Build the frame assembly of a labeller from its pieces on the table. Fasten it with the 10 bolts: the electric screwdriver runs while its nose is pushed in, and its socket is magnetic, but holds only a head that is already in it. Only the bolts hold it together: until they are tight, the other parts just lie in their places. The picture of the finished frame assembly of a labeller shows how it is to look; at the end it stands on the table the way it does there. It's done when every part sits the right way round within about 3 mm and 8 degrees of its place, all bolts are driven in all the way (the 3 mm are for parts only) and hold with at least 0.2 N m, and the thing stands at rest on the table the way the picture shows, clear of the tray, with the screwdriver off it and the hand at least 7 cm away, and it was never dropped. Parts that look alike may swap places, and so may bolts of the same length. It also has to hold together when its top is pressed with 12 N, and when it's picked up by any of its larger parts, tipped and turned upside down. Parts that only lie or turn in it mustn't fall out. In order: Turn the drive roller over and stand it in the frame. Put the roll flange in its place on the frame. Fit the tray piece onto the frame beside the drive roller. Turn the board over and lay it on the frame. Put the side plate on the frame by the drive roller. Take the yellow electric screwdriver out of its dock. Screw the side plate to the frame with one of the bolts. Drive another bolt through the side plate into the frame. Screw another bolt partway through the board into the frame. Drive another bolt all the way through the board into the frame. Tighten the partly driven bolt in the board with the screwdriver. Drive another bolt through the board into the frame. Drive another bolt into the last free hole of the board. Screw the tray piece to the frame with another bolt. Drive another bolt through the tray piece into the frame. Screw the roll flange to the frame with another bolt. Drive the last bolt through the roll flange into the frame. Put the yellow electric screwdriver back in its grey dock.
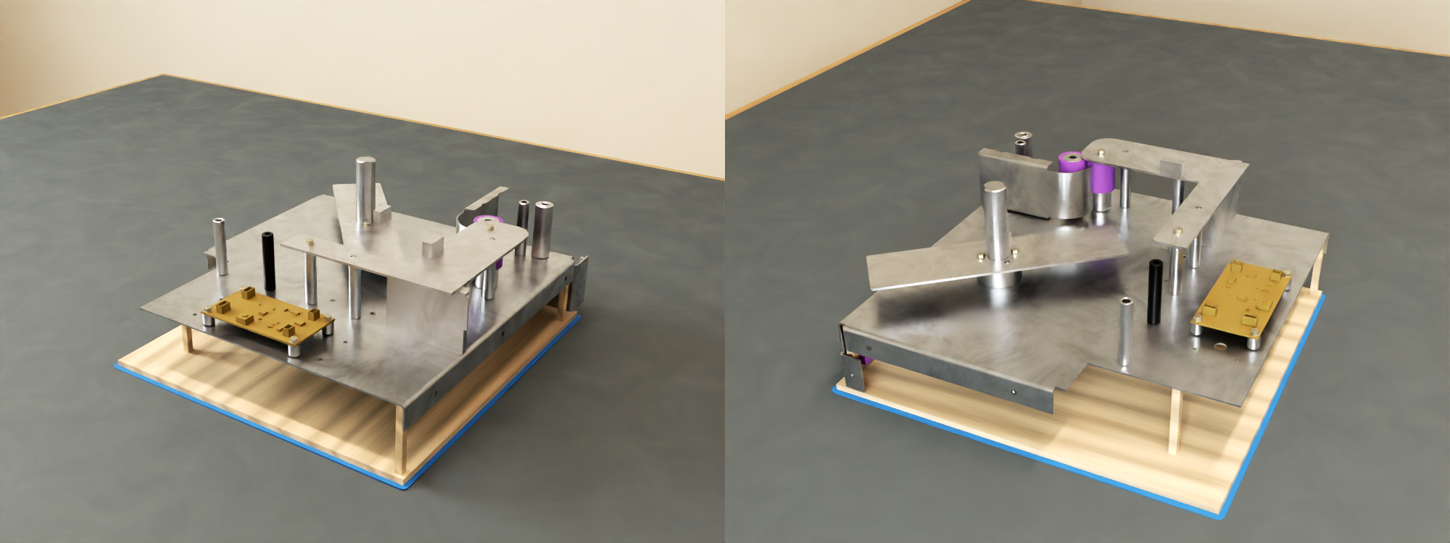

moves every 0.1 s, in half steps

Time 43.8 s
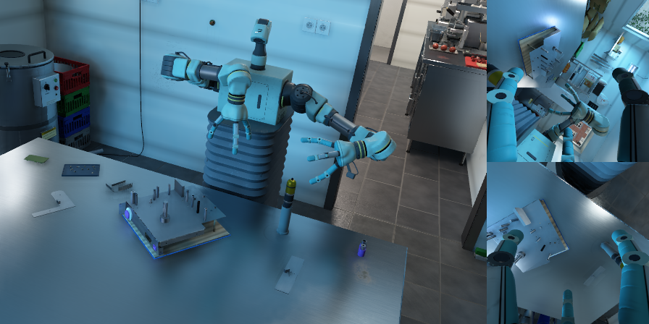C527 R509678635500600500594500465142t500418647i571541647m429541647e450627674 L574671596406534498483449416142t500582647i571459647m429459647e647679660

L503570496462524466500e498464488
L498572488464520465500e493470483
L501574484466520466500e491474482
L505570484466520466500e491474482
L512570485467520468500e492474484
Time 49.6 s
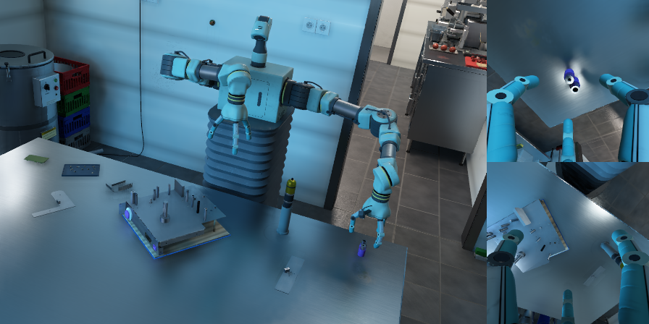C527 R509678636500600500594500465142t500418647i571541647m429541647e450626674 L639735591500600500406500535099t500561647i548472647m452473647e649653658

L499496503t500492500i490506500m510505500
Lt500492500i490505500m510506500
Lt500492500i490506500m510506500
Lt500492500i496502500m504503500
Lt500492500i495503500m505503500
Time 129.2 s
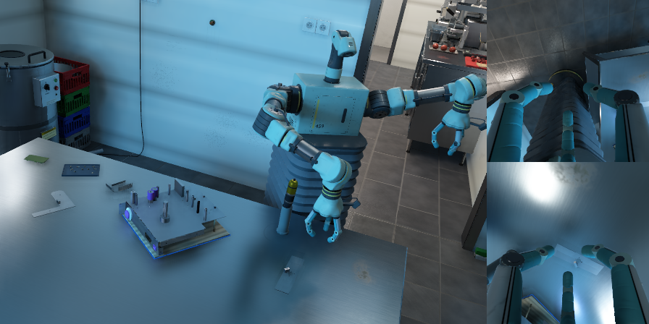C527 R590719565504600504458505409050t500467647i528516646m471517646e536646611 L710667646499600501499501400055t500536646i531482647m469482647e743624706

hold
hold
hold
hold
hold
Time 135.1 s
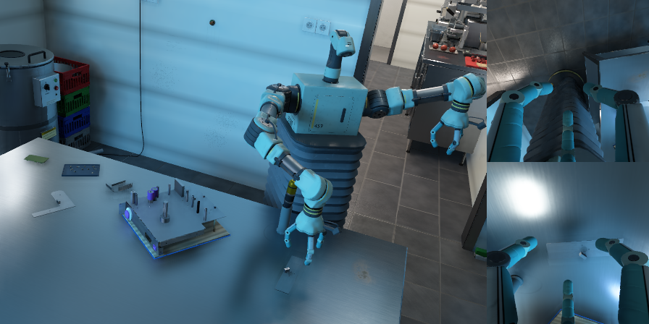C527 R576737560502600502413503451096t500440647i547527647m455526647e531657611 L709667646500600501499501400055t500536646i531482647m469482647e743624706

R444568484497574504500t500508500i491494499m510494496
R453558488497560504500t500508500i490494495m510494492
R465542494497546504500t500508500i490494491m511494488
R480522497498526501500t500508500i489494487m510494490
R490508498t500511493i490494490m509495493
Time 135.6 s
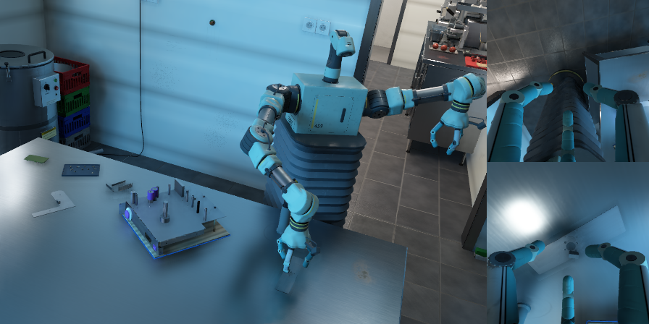C527 R567748557500600500400500491062t500453647i531518638m471517636e529665612 L709667646500600501499501400055t500536646i531482647m469482647e743624706

Rt500512490i492496494m503498497
Rt500512488i497498498m502499499
Rt500512491i498499499m501499499
Rt500507498i498499499m503498499
Rt500500504i493496497m508496497
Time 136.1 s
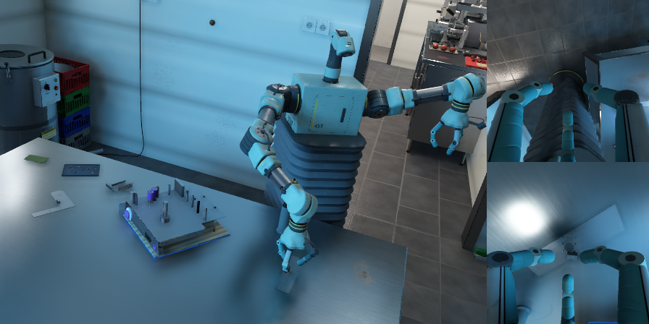C527 R567749557500600500400500492040t500471634i524514632m476514632e529666612 L709667646500600500499500400055t500536646i531482647m469482647e743624706

Rt500503502i488493494m512493494
Rt500507497i487492493m513493493
Rt500498498i502501503m497501503
Rt500500497i509505505m490505505
hold
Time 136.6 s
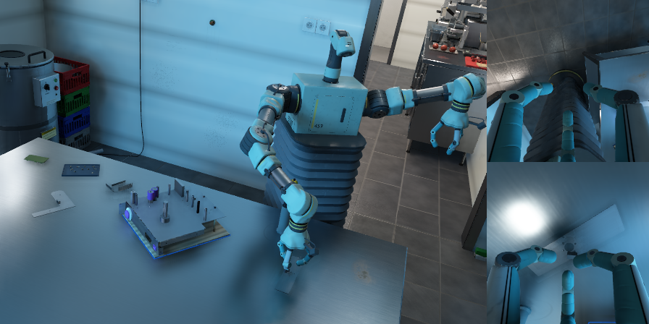C527 R567749557500600500400500492030t500472634i518510631m482510631e529666612 L709667646500600501499501400055t500536646i531482647m469482647e743624706

hold
hold
hold
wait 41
R490498507
R479498511
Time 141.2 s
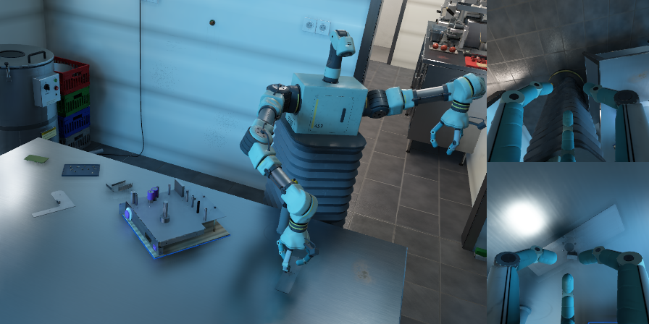C527 R567749557500600500400500492037t500473633i523513632m477513632e528666612 L709667646500600501499501400055t500536646i531482647m469482647e743624706

R475498513497500499500
hold
R492498506
hold
hold
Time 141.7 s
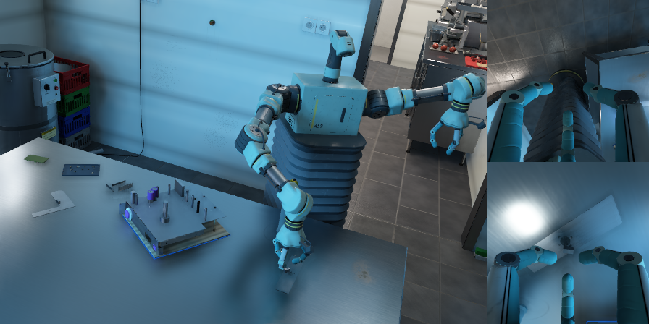C527 R564749559501600499400500492037t500473633i523513632m477513632e524665613 L709667647500600500499500400055t500536646i531482647m469482647e743624706

hold
hold
hold
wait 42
R496508502
R496520502
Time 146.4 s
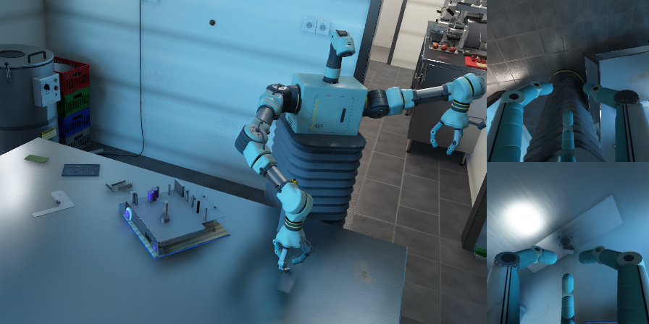C527 R564749559500600499400500492037t500473633i523513632m477513632e524665613 L709667646500600501499501400055t500536646i531482647m469482647e743624706

R497528504
R499528503
R498520501
R498510501
hold
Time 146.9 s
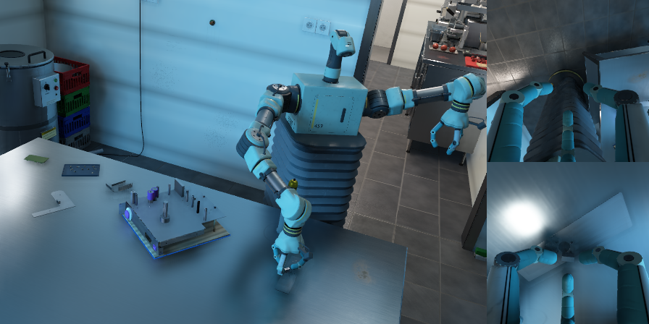C527 R564754559501600499400500492037t500473633i523513632m477513632e526669614 L709667646500600501499501400055t500536646i531482647m469482647e743624706

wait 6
R499500503
R499502503
R499504503
R499504503
R499504503
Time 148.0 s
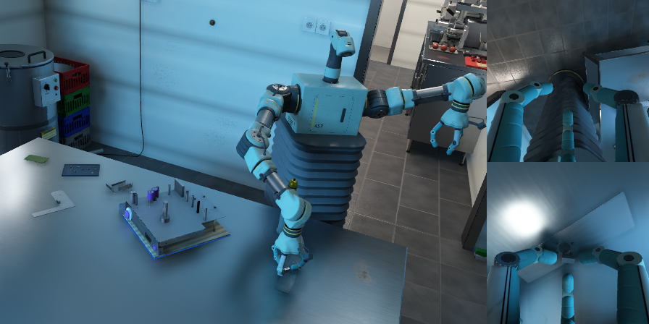C527 R564755559500600499400500492037t500473633i523513632m477513632e526669614 L709667646500600501499501400055t500536646i531482647m469482647e743624706

R497506504
R496506502
R496506502
R499504503
R499496503
Rt500499500
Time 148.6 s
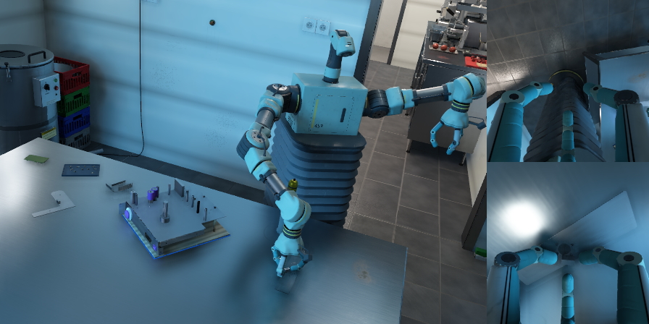C527 R563756559501600499400500492037t500474632i523513632m477513632e526670614 L709667647500600500499500400055t500536646i531482647m469482647e743624706

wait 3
R497498504
hold
hold
Rt500502500i499499500m501500500
Rt500505500i496498500m504498500
R499500503t500507500i494497500m506497500
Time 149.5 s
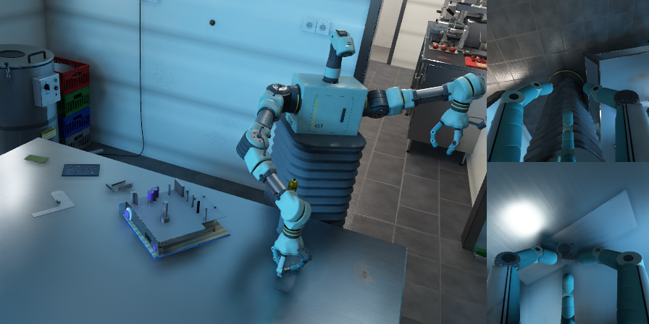C527 R563756559500600499400500492035t500475632i522512632m478513632e526670614 L709667646500600501499500400055t500536646i531482647m469482647e743624706

hold
R499500503t500501499i497498498m503499498
Rt500503498i494497496m506497496
Rt500505497i492495495m508495495
hold
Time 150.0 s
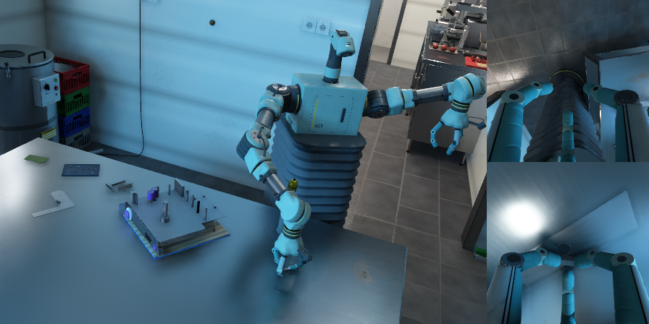C527 R563757559501600499400500492020t500481631i515509630m486508629e526670614 L709667646500600501499501400055t500536646i531482647m469482647e743624706

Rt500505498m505497498
Rt500506498i494495497
Ri493494497m502499500
hold
R496500502t500506497i493493496
Rm501499500
hold
hold
hold
hold
hold
hold
Ri494492495
hold
hold
hold
hold
hold
Rt500506497
hold
hold
hold
hold
Ri494491495
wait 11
Ri494490494
hold
hold
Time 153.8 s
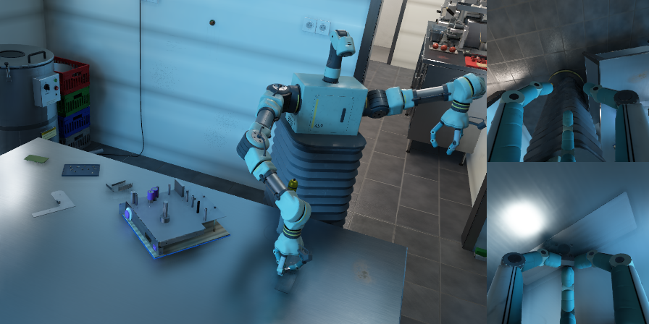C527 R563756559501600499400501492014t500482632i514510631m492504627e526670614 L709667647500600500499500400055t500536646i531482647m469482647e743624706

hold
hold
hold
Ri495490494
hold
hold
hold
hold
hold
hold
hold
hold
hold
hold
hold
hold
hold
hold
hold
hold
hold
hold
Ri495489494
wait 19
R499498503
R499494503
R499488503
R496478502t500506497
R488466507
R473456509
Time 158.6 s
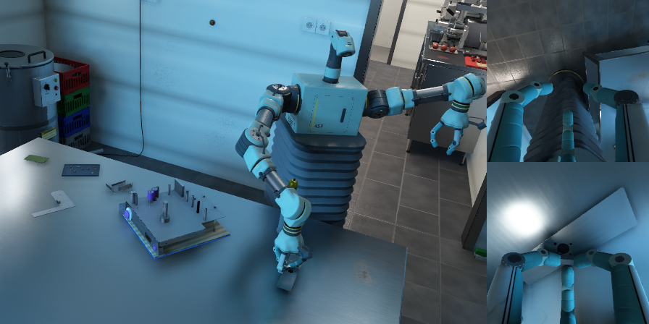C527 R563753559500600499400500492014t500481633i514509632m492504627e525668614 L709667646500600501499501400055t500536646i531482647m469482647e743624706

R447450519
R420448528502498499500
R397446536502496499500
R385446542
R381446544500496500500
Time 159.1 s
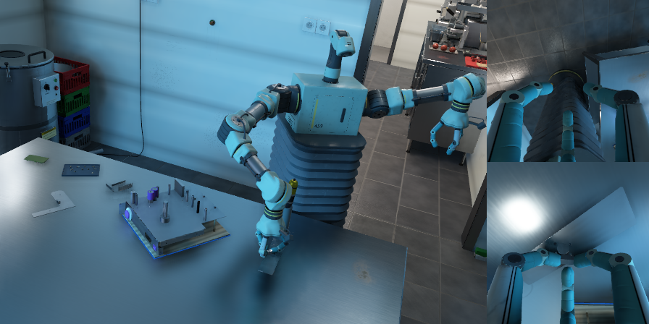C527 R547744564501600500400501490014t500481633i515509632m492504627e509660620 L709667646500600501499501400055t500536646i531482647m469482647e743624706

R380448543500496500500
R382448542500496500500
R382450542502496499500
R380448543500496500500
R379448541
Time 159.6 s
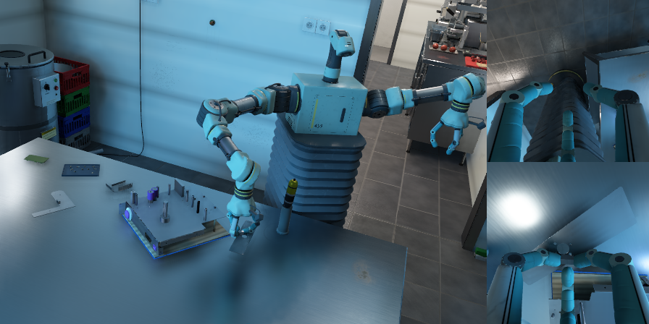C527 R522733573501600499401501487014t500481633i515508632m492504627e489653633 L708666646500600501499501400055t500536646i531482647m469482647e743624706

R379448541501496502500
R381448540
R381450540503496501500
R379454541500496500500
R377458542500496500500
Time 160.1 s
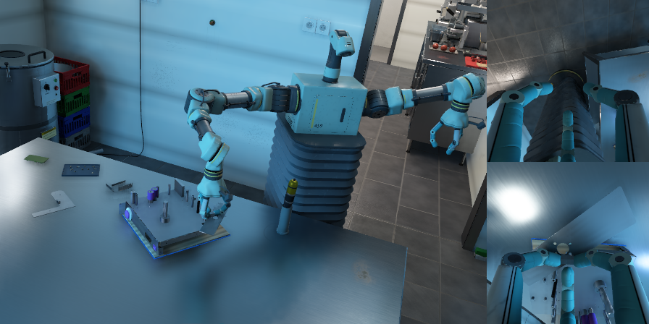C527 R496723581501600500401501485014t500481633i515508632m492504627e476650648 L708666646500600501499501400055t500536646i531482647m469482647e743624705

R378460544500496500500
R377462544501496502500
R377464544501496502500
R376472543501496502500
R380482543i494491494
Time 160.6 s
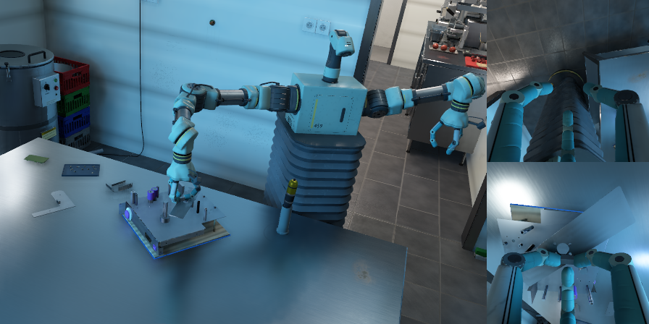C527 R470716589501600500402501482014t500481633i515508632m492504627e469650660 L708666646500600501499501400055t500536646i531482647m469482647e743624705

R395498537501496502500
R419512531
R451518519t500507496
R476518510
R494510505500500500500
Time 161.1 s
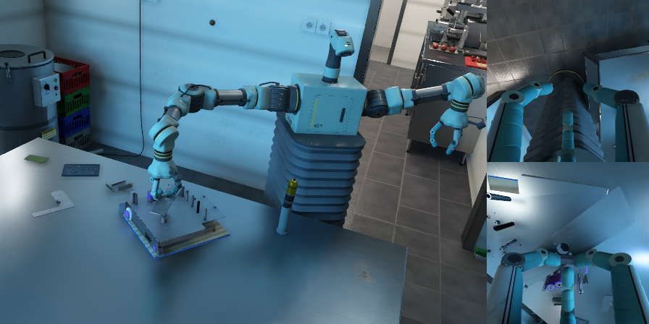C527 R454718595500600500402500480014t500481633i515508632m492504627e467651664 L708666646500600501499501400055t500536646i531482647m469482647e743624705

hold
R502498504
hold
hold
R501496502
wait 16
Ri494491495
hold
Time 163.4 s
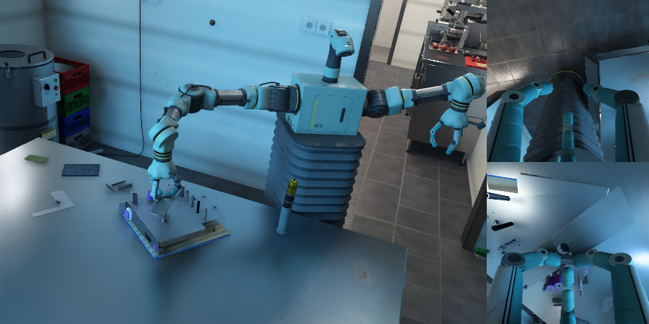C527 R454719595501600500402501480014t500481633i515508632m492504627e467652664 L708666646500600501499501400055t500536646i531482647m469482647e743624705

hold
hold
hold
hold
hold
Ri494491494
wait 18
R499498503499504498500
R497500504499508494500
R496504505498512492500
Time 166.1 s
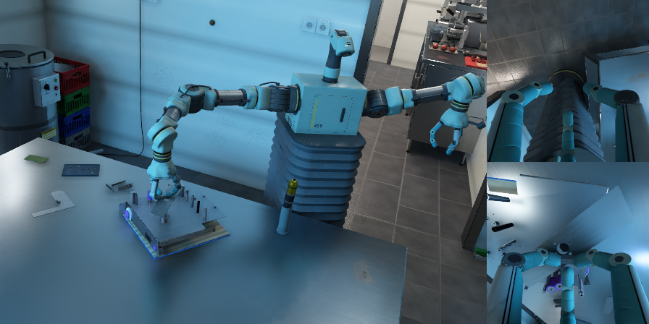C527 R453719595502600500402502483014t500481633i515508632m492504627e467652664 L708666646500600501499501400055t500536646i531482647m469482647e743624705

R496506505498512492500
R497504504499510494500
R499502503
hold
hold
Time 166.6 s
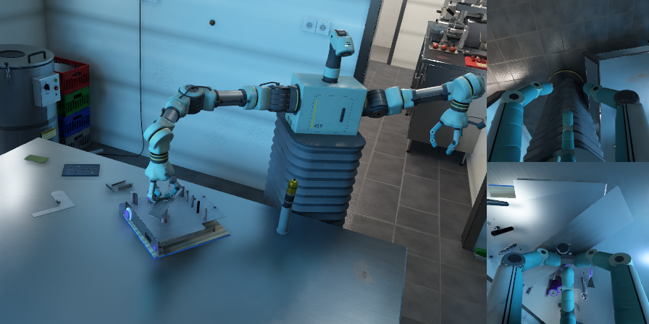C527 R453721595506600499401506488014t500481633i515508632m492504627e467652663 L708666646500600501499501400055t500536646i531482647m469482647e743624705

hold
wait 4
Ri493492493
R502494504
hold
Ri494491494
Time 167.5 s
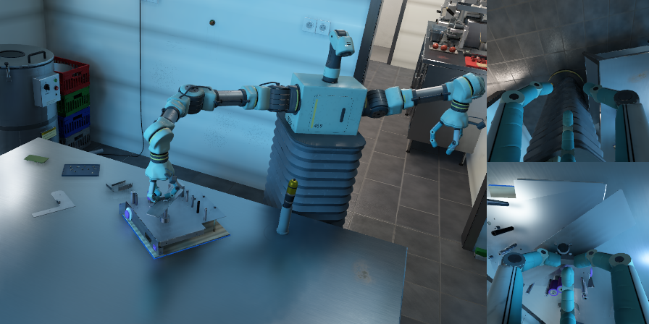C527 R453721595506600499401506488014t500481633i514509631m492504627e467652664 L708666646500600501499501400055t500536646i531482647m469482647e743624705

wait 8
R503498501
R503500501
hold
R501500502
R501500502
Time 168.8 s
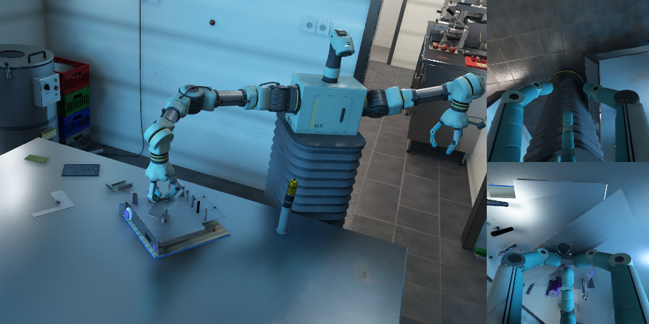C527 R453721595506600499401506488014t500481633i514509631m492504627e467653663 L708666646500600501499501400055t500536646i531482647m469482647e743624705

hold
R501500502
R502500504
R502504504
R501508502
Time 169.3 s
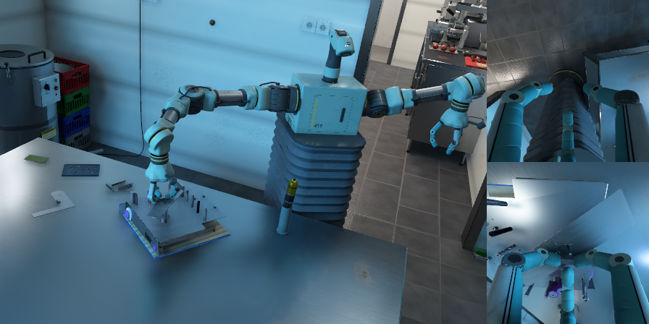C527 R453722595506600499401506488014t500481632i514509631m492504627e467653663 L708666646500600500499500400055t500536646i531482647m469482647e743624705

R501510502
R501510502
R501508502
R501508502
R501510502
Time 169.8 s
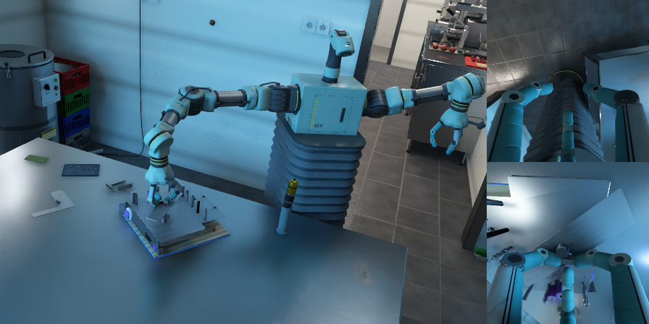C527 R453725595506600499401506488014t500481632i514509632m492504627e467654663 L708666646500600501499501400055t500536646i531482647m469482647e743624705

R501510502
R501510502
R501510502
R501510502
R501510502
